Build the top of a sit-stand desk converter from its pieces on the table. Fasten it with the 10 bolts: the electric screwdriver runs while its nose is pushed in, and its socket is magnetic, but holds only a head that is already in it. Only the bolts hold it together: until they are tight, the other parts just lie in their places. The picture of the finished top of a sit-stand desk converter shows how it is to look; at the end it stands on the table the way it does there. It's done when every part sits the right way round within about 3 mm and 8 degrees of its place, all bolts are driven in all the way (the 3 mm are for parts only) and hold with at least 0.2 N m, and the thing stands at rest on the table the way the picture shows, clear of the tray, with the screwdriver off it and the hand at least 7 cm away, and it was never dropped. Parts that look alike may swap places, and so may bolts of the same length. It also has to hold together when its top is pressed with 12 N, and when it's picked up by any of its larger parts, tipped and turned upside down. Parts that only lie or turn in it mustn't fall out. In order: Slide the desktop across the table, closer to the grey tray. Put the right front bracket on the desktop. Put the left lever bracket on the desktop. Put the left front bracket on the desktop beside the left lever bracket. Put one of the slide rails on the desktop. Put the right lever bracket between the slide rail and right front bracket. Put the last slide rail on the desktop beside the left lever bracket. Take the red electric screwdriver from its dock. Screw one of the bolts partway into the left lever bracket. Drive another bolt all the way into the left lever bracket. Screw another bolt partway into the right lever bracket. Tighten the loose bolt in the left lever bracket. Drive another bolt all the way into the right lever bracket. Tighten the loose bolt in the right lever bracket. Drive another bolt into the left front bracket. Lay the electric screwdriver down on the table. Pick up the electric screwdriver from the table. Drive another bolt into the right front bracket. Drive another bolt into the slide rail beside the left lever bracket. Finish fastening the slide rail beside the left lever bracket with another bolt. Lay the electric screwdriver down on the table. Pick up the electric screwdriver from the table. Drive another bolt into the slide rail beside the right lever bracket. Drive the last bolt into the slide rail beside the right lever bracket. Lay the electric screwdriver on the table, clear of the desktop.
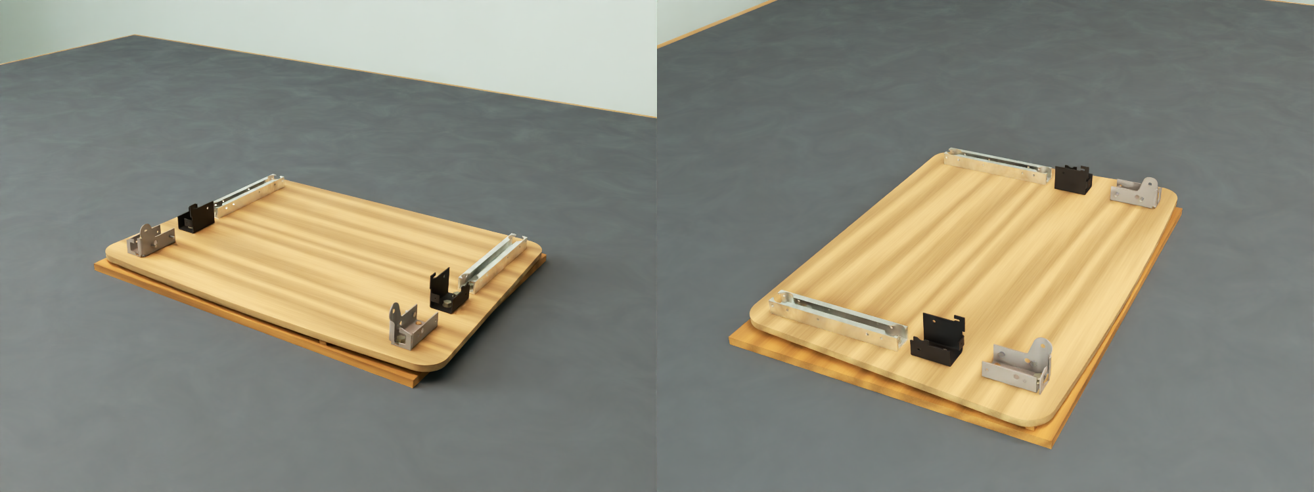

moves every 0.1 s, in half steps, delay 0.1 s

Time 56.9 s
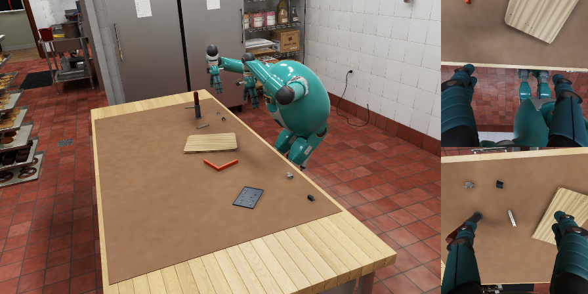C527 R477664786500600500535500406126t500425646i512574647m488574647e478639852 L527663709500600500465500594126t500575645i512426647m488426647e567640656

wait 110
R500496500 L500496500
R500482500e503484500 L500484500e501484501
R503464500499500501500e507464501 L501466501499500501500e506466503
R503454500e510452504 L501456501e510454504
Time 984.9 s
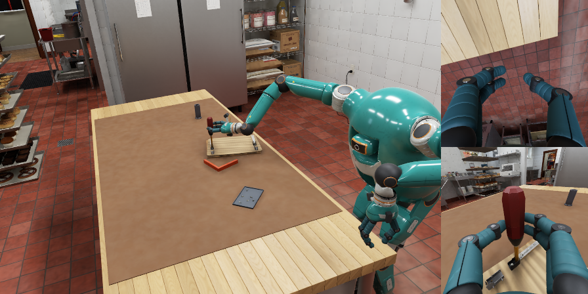C527 R471692694417514554555500583024t500480645i512521646m488521646e570634686 L608695458500600500600500507029t500524645i512478646m488477646e681625446

R501502501i500480492
R503500500499496499500t500522491i500481493m500480492
R501498499499496499500
R500496500t500522491m500481493
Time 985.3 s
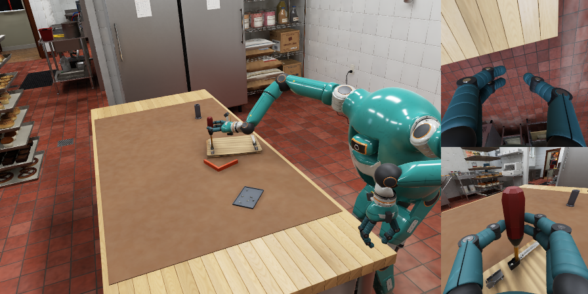C527 R471691694416515552552500585024t500479645i512521646m488521646e571633688 L608695458500600500600500507029t500524645i512478646m488477646e681625446

R500496500500498500500i500482493
R500494500500496500500t500522491
hold
R501492501500496500500
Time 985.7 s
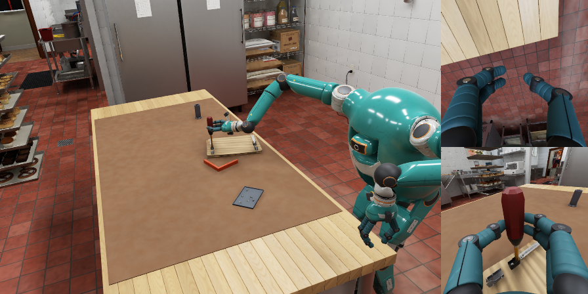C527 R471691694415515550551500586024t500479645i512521646m488521646e572633689 L608695458500600500600500507029t500524645i512478646m488477646e681625446

Ri500483494
R501494501501496501500
R500500500500496500500t500521491
R501500501500496500500
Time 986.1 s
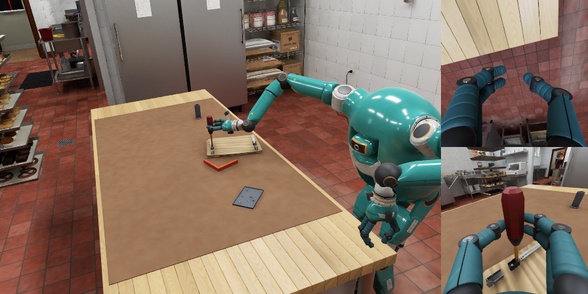C527 R471690694413515548548500588024t500479645i512521646m488521646e573632690 L608695458500600500600500507029t500524645i512478646m488477646e681625446

R500494500500498500500m500482493
R501486499500502500500
R499480499500504500500
R499480499
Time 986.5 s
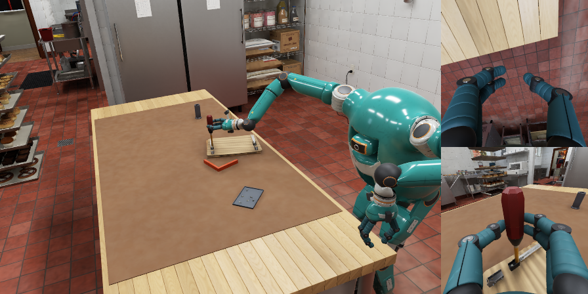C527 R471688694413515548548500588024t500479645i512521646m488521646e574631691 L608695458500600500600500507029t500524645i512478646m488477646e681625446

R500486500
hold
hold
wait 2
R500498500
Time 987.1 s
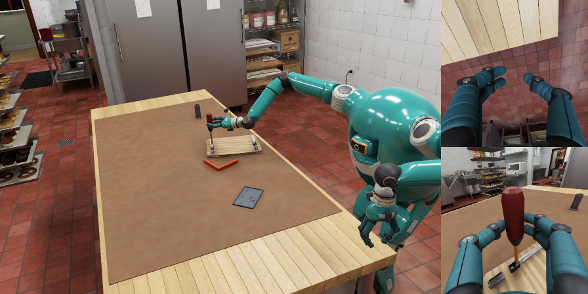C527 R471686694414515548549500587024t500479645i512521646m488521646e574630691 L608695458500600500600500507029t500524645i512478646m488477646e681625446

hold
hold
hold
Rt500522491
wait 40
Rm500482494
hold
hold
hold
hold
Rt500522490
hold
hold
hold
hold
hold
hold
hold
hold
hold
hold
hold
hold
hold
hold
hold
hold
R500496494
R500490486
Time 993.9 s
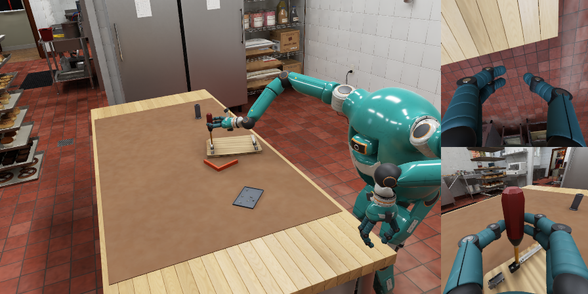C527 R471686694414515548549500587024t500479645i512521646m488521646e574630691 L608695458500600500600500507029t500524645i512478646m488477646e681625446

R498488482
R498488482
R500492489
R500496497500502503500
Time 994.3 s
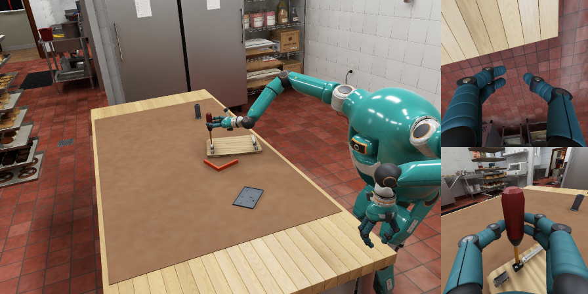C527 R471684691414515548549500587024t500479645i512521646m488521646e574630690 L608695458500600500600500507029t500524645i512478646m488477646e681625446

hold
R500500500500500500500
hold
hold
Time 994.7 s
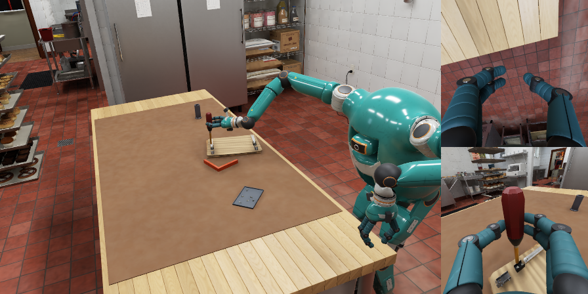C527 R471684691414515549549501587024t500479645i512521646m488521646e574630690 L608695458500600500600500507029t500524645i512478646m488477646e681625446

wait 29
Rm500482493
hold
hold
Ri500484495
hold
hold
Ri500483494
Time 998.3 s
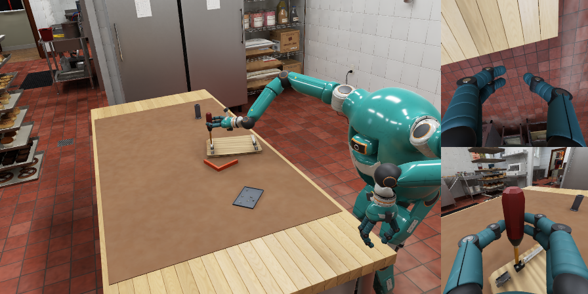C527 R471684691414515549549500587024t500479645i512521646m488521646e574630690 L608695458500600500600500507029t500524645i512478646m488477646e681625446

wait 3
R503504500
R503510500
R503516500
R501518499
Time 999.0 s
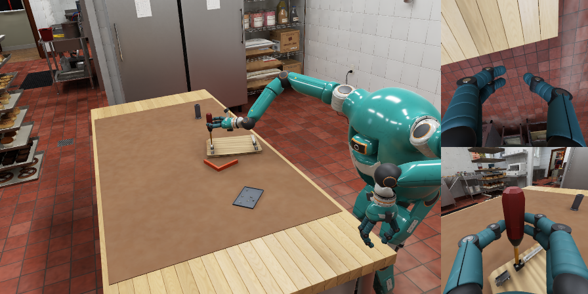C527 R471685691414515548549500587024t500479645i512521646m488521646e573631690 L608695458500600500600500507029t500524645i512478646m488477646e681625446

R501514499
R501510499
hold
R500502500
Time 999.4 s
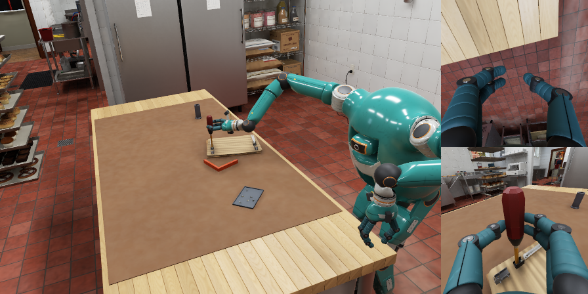C527 R471688691414515549549500587024t500479645i512521646m488521646e572632689 L608695458500600500600500507029t500524645i512478646m488477646e681625446

hold
hold
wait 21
R500500500
R500502500
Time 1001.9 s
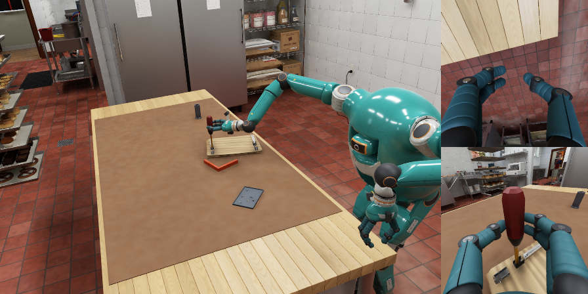C527 R471689691414515549549501587024t500479645i512521646m488521646e572632689 L608695458500600500600500507029t500524645i512478646m488477646e681625446

R500502500
R500502500
R500502500
R500502500
